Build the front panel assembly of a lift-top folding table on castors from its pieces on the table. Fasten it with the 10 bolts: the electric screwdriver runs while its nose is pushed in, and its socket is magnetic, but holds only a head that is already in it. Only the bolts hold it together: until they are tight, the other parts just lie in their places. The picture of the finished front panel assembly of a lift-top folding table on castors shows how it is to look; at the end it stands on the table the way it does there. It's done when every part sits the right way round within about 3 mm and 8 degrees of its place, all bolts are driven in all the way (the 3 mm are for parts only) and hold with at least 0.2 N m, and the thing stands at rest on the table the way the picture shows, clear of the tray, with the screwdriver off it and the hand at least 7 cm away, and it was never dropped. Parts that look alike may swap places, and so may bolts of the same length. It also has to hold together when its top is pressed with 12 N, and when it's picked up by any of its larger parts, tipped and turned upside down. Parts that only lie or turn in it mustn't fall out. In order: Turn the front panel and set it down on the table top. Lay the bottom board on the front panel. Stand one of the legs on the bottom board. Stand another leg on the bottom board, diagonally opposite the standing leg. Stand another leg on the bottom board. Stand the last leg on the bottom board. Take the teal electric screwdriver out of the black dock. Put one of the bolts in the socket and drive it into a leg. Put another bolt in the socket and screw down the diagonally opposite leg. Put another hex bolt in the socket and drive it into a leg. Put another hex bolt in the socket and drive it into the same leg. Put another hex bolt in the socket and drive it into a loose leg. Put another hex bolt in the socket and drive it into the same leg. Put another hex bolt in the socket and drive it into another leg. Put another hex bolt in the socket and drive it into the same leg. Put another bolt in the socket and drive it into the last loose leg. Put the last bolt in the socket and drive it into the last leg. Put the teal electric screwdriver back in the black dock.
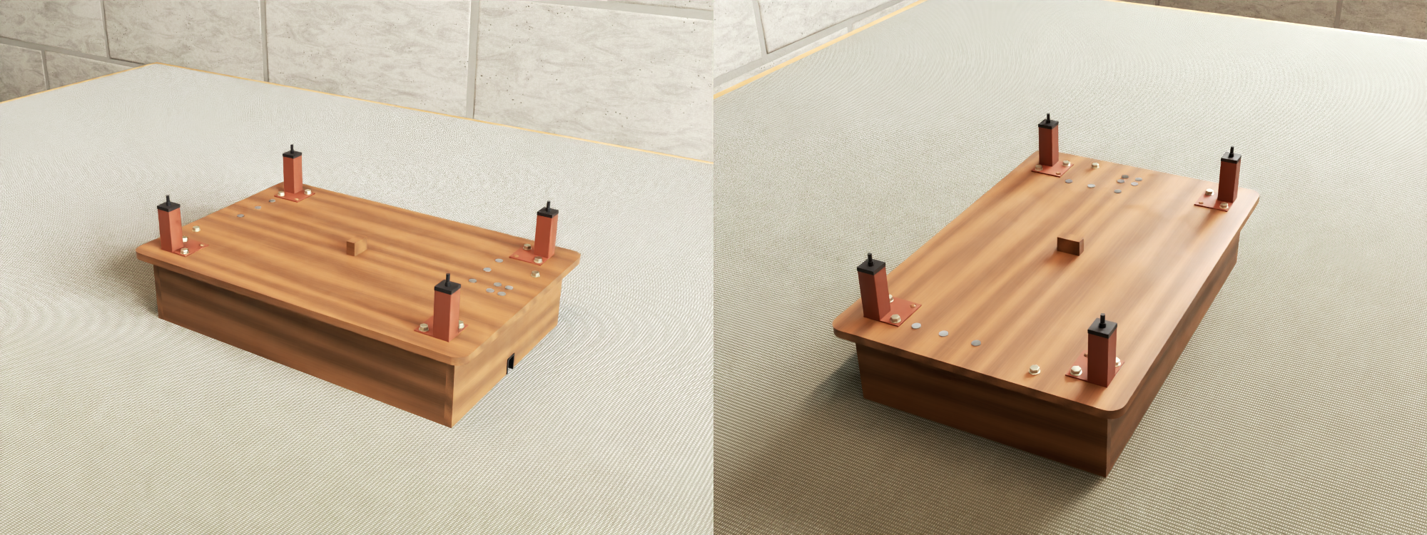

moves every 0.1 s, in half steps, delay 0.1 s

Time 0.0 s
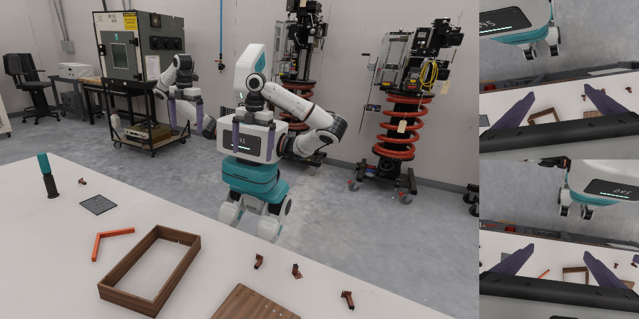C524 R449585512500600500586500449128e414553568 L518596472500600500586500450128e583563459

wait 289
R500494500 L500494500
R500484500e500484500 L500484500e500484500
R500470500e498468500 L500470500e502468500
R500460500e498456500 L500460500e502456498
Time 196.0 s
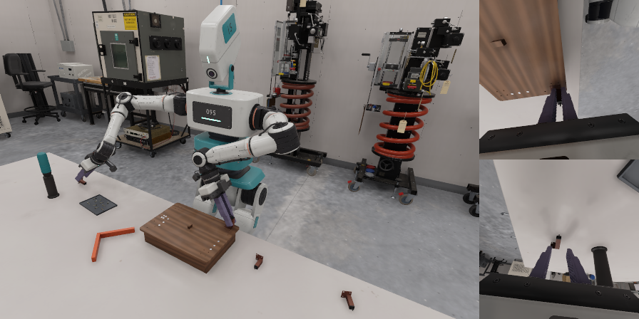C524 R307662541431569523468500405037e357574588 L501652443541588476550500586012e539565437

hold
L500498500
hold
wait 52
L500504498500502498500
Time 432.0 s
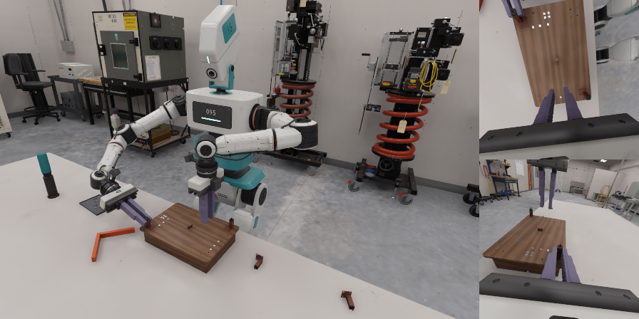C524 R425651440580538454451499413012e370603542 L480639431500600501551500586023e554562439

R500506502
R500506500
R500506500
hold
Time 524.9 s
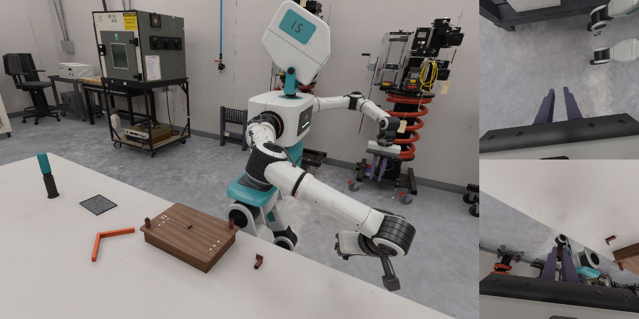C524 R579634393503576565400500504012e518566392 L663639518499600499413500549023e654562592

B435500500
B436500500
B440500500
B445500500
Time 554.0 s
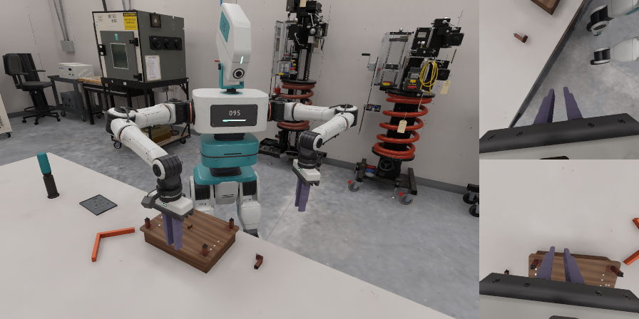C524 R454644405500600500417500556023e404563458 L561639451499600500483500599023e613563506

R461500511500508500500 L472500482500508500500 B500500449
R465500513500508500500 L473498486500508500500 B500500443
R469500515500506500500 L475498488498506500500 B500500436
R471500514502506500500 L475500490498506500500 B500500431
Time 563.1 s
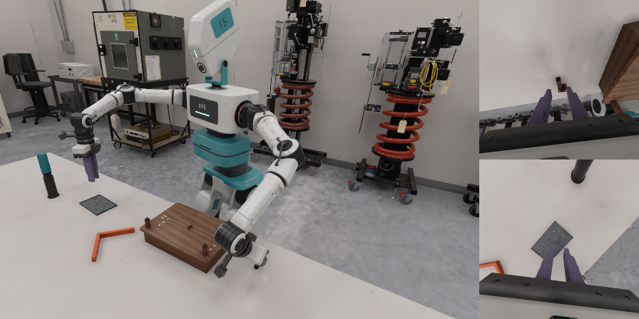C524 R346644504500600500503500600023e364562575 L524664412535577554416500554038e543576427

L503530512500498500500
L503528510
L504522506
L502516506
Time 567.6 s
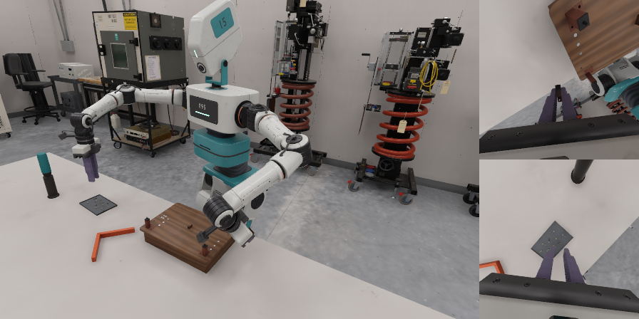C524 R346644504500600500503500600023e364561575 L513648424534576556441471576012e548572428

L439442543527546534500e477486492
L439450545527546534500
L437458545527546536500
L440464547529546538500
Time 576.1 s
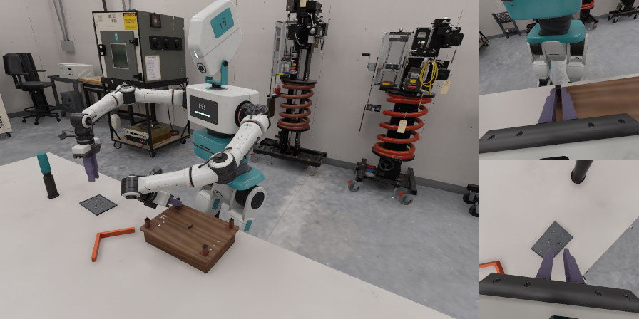C524 R346644504500600500503500600023e364562575 L445652475538564567587500450012e492592435

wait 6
L500502500
hold
L500498500
hold
L498500498
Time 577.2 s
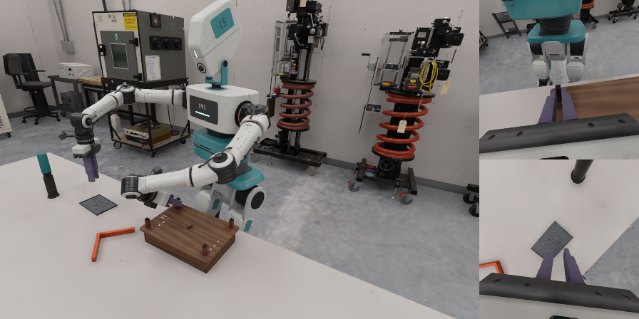C524 R346644504500600500503500600023e364562575 L445652475538565566587500450012e492592435

L498502498
L500504500
L500506500
hold
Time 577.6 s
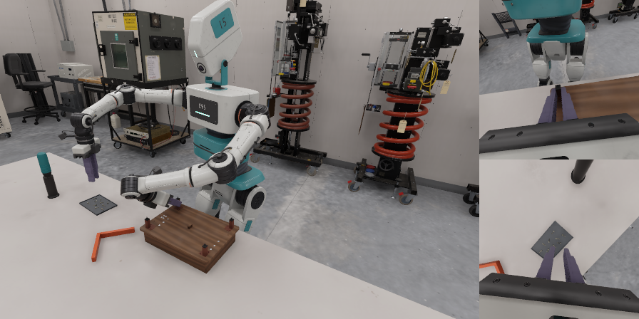C524 R346644504500600500503500600023e364562575 L445652474538565566587501450012e492592435

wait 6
L500504500
L498502500
L498500500
L500498500
L502500500
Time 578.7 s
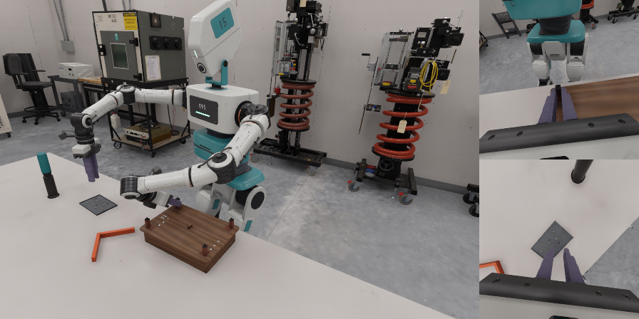C524 R346644504500600500503500600023e364562575 L444652474538565566587500450012e492592436

L502504500e496494500
L502506500
hold
hold
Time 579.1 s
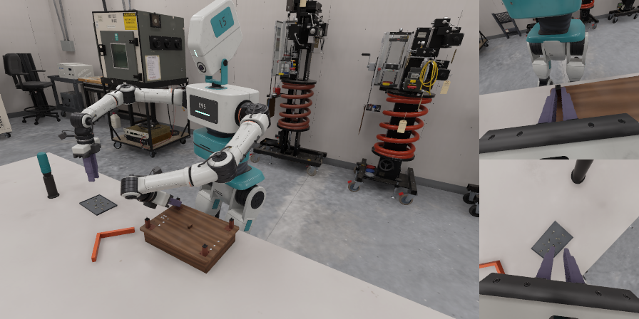C524 R346644504500600500503500600023e364561575 L445652474538565566587501450012e492591435

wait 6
L500502500
L500500500
L500498500
hold
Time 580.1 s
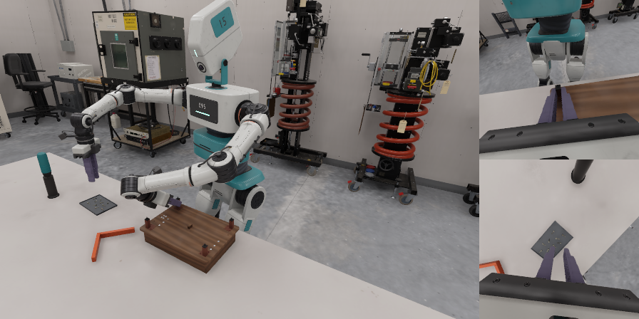C524 R346644504500600500503500600023e364561575 L445652474538565566587500450012e492591435

L502500500
L502504500
L500506500
L500504500500500498500
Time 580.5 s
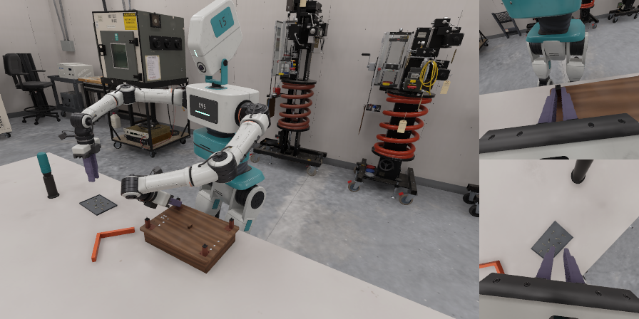C524 R346644504500600500503500600023e364561575 L445652474538565566587501450012e492591435

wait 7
L500502500
L500500500
L500498500
hold
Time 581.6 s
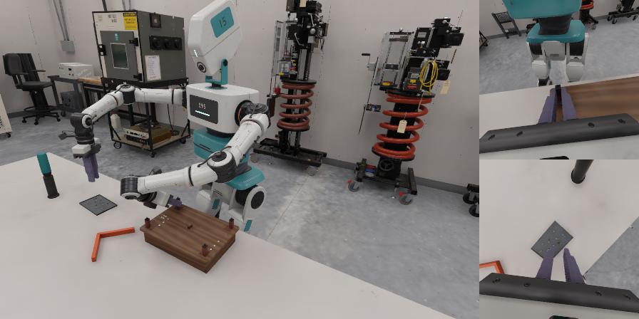C524 R346644504500600500503500600023e364561575 L445652474538564566587500450012e492591435

L502502502
L502506502
L500506500
hold
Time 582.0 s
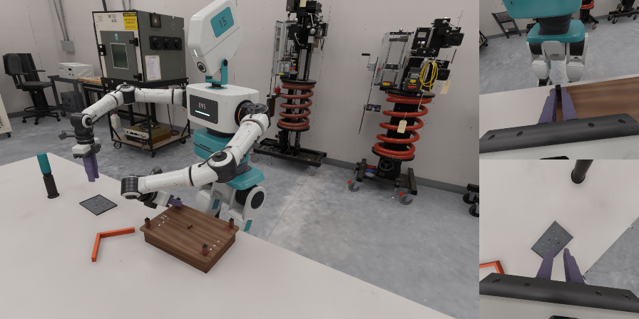C524 R346644504500600500503500600023e364561575 L445652474538564566587500450012e492591435

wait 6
L500504500
L500502500
L500500500
L500496498
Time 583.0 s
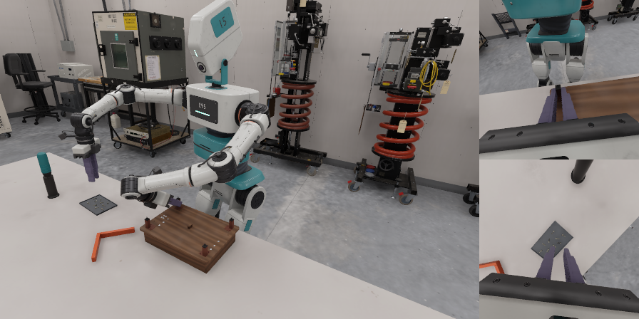C524 R346644504500600500503500600023e364561575 L445652474538564566587500450012e492591435

L500498498
L500504498
hold
L500506500
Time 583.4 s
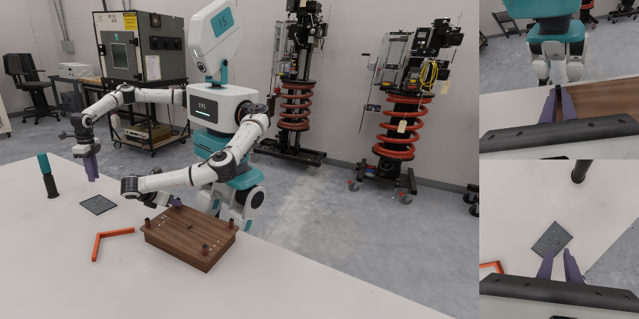C524 R346644504500600500503500600023e364561575 L445652474538564566587500450012e492591435

hold
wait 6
L500504500
L500502500
L500500500
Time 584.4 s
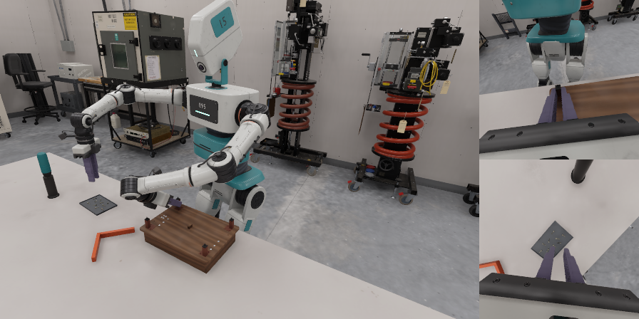C524 R346644504500600500503500600023e364561575 L445652474538564567587500450012e492591436

L500498500
L500496502
L500498504
L500502502
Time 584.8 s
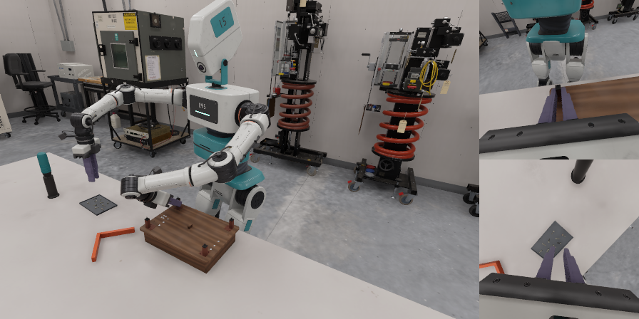C524 R346644504500600500503500600023e364561575 L445652474538565566587500450012e492591435

L500506502
hold
L500504500
hold
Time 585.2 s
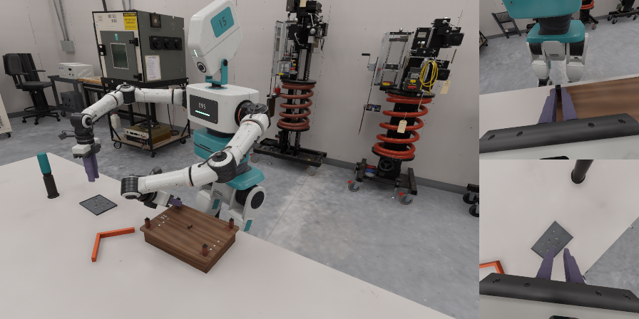C524 R346644504500600500503500600023e364561575 L445652474538564566587500450012e492591435

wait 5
L500504500498500500515
L500504500498500500511
hold
hold
L500502502
hold
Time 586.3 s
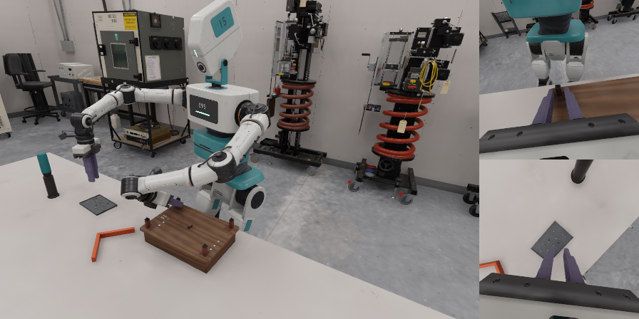C524 R346644504500600500503500600023e364561575 L445653475538565566587500450023e492591436

hold
hold
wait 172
L500496498
L500490498
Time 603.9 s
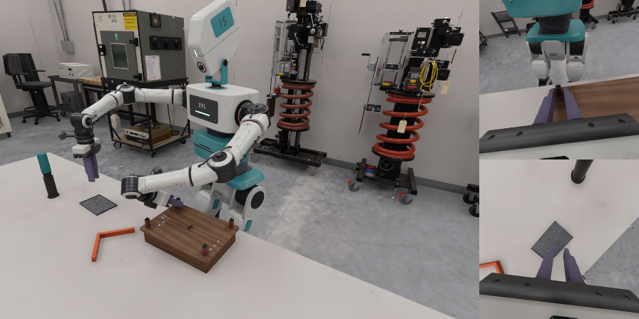C524 R346644504500600500503500600023e364561575 L445653475538565566587500450023e492591435

L498480496
L498470496
L496460494
L493452493
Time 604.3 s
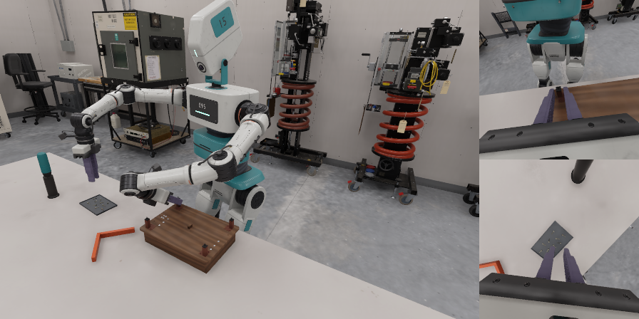C524 R346644504500600500503500600023e364561575 L445648474538565566587500450023e492589435

L493452493
L496454494
L498462498e500478494
L500474498
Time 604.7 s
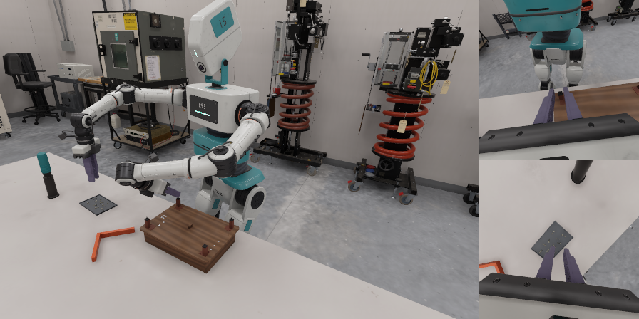C524 R346644504500600500503500600023e364561575 L443638472538565566587500450023e492585433

L500486500
hold
L500500500
hold
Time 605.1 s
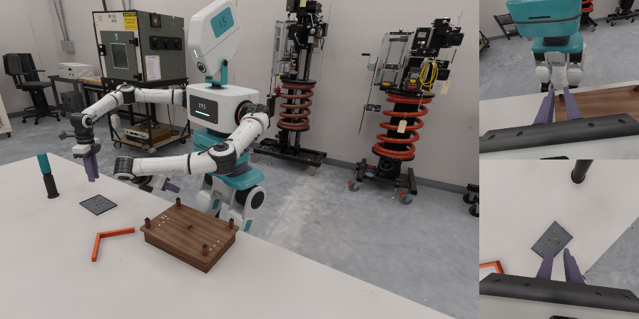C524 R346644504500600500503500600023e364561575 L443634472538565566587500450023e492582433

hold
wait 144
L500506500
L500514498
L502526500502500500500e498506502
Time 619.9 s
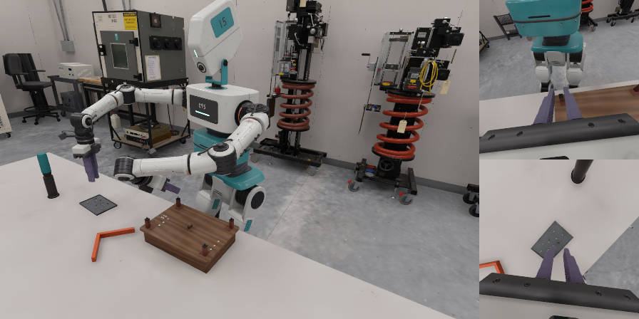C524 R346644504500600500503500600023e364561575 L443635472538565566587500450023e492583433

L502536502
L502540502
L502540504
L504536506
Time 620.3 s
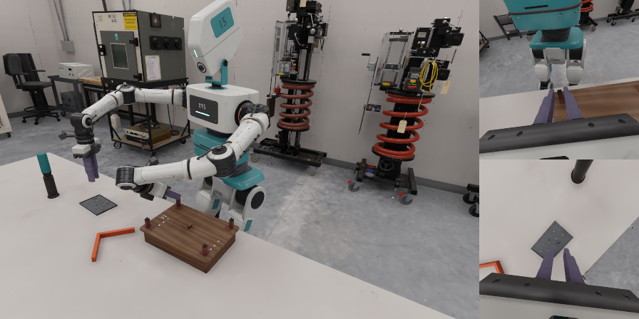C524 R346644504500600500503500600023e364561575 L444643472538564567587500450023e491585434

L504534506
L504532506
L502524506
L500516506
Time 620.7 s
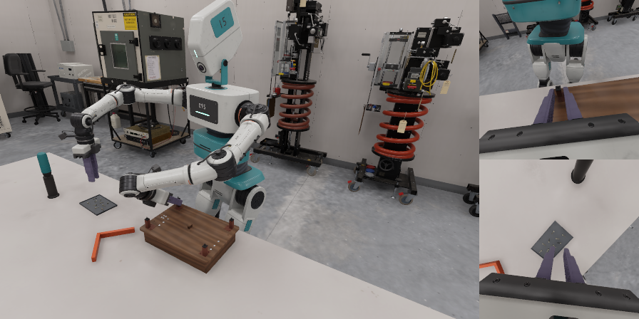C524 R346644504500600500503500600023e364561575 L445650474538564567587500450023e492589435

L500510502
hold
L500502500
hold
hold
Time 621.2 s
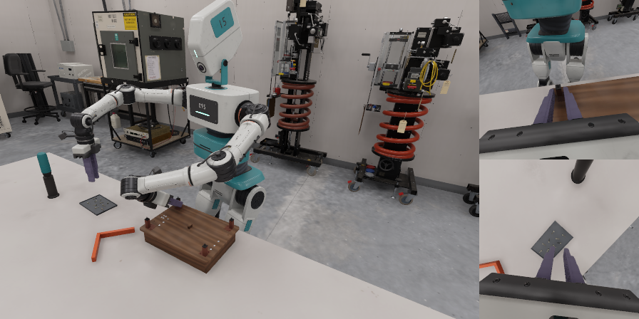C524 R346644504500600500503500600023e364561575 L445652474538564566587500450023e491590435

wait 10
L500500500500500500477
hold
hold
hold
hold
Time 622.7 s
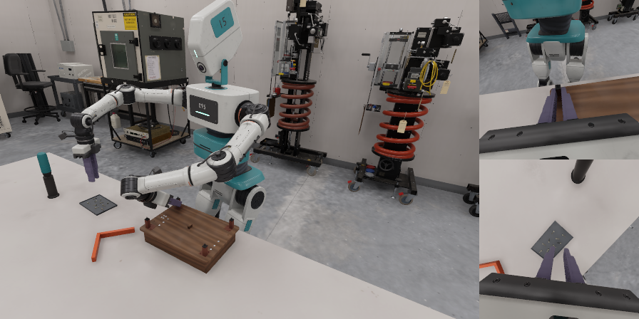C524 R346644504500600500503500600023e364561575 L445652474538564567587500450012e491590435

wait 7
L498498500
L498500502
L498504502
L500506500
L500506500
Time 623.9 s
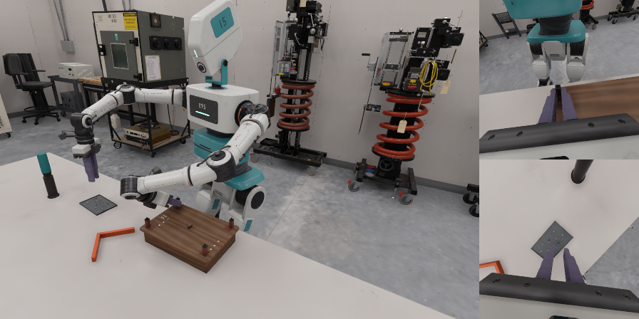C524 R346644504500600500503500600023e364561575 L445652475538564567587500450012e491590436

hold
L500504498
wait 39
L500504498500500500514
L500504498500500500511
hold
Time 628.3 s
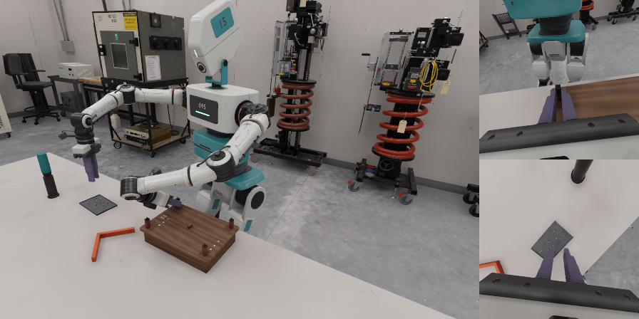C524 R346644504500600500503500600023e364561575 L445653475539564567587500450012e491591436

L498502498
hold
hold
hold
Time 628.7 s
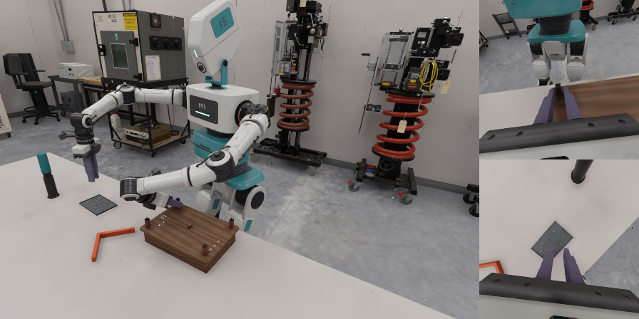C524 R346644504500600500503500600023e364561575 L444653475539564567587500450023e491591436

hold
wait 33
L500496500
L500488498
L500478494
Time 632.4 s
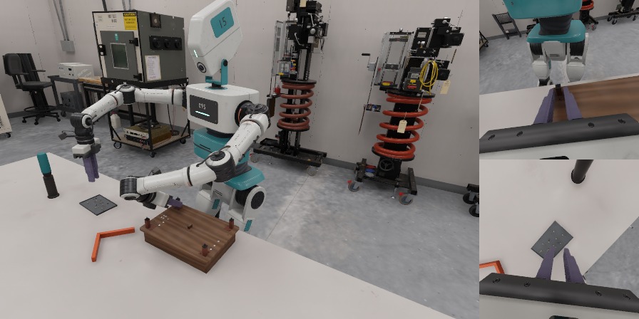C524 R346644504500600500503500600023e364561575 L444652475538564567587500450023e491590436

L497468492
L495458492
L496452494
L498452494
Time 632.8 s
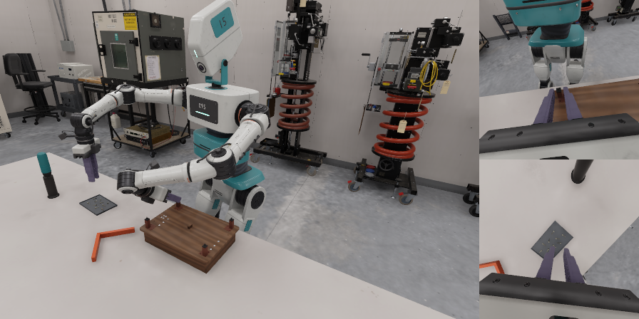C524 R346644504500600500503500600023e364561575 L444645473538564567587500450023e491587435

L500458496
L498468500500500500500
L498476502
L500488500
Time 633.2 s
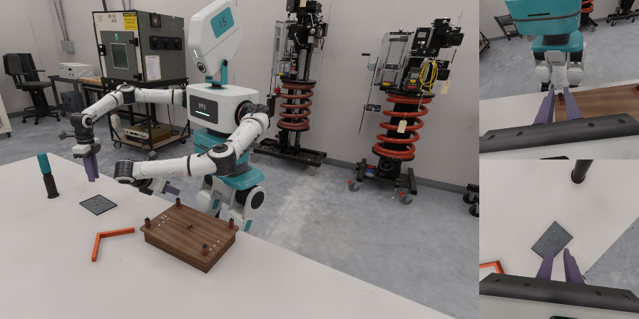C524 R346644504500600500503500600023e364561575 L443636472538564566587500450023e492583433

hold
hold
hold
hold
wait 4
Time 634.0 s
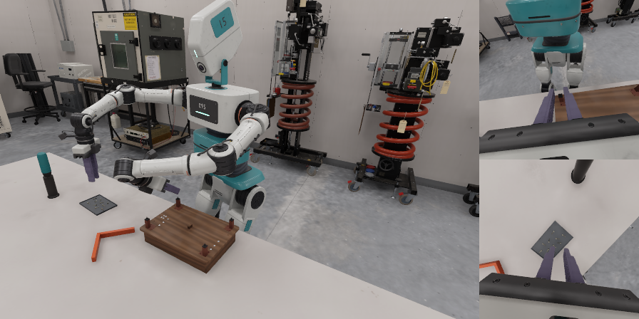C524 R346644504500600500503500600023e364561575 L443635472538564567587500450023e492583433

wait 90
R500500502 B500500497
R497500508500502500500 L496500502500502500500 B500500491
R493500519500504500500 L489500507500504500500 B500500483
R490500529500506500500 L483500511500506500500 B500500476
R491500533500506500500 L483500513500506500500 B500500469
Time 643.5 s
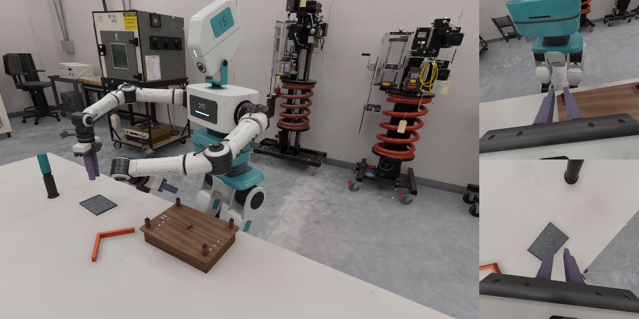C524 R344644510500600500507500600023e365561580 L440635474541564565585500447023e487583434

R491500533500506500500 L483500513500506500500 B500500462
R493500533500506500500 L483500511498506500500 B500500455
R495500535500506500500 L483500513498506500500 B500500448
R497500534500506500500 L485500515500506500500 B500500443
